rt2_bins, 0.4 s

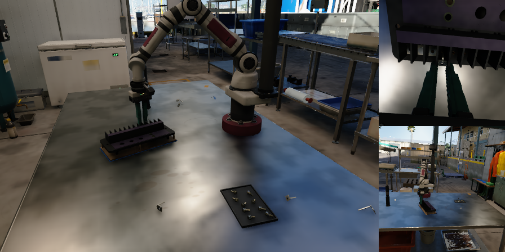R 422 -54 64, 1 -2 -100, 96 30 0, 13. Camera 518 965 480, -25 -88 -40, -96 29 -2

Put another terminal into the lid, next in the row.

0 128 129 127 128 128 128 222
